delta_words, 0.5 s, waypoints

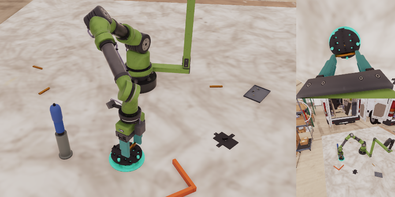R -57 717 715, 0 100 0, 53 0 85, 60. Camera 787, 0 59 81, 100 0 0

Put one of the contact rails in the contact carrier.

R left 3 down 17 away 3 tipaway 0 close 10
